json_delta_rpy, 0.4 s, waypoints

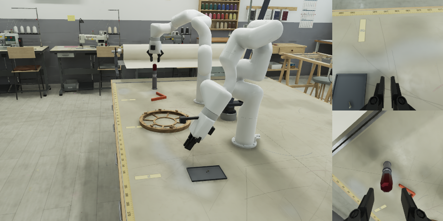R 347 -723 254, 0 0 -100, -83 56 0, 55. L 393 446 87, 51 -3 -86, -5 -100 0, 12. Camera 728 1462 645, -20 -91 -35, -98 21 2

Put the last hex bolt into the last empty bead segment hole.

{"right": {"position": {"x": 0.1, "y": 0.1, "z": 0.1}}, "left": {"position": {"x": -53.3, "y": 89.5, "z": -22.8}, "rotation": {"roll": -0.5, "pitch": -12.5, "yaw": 23.9}}}
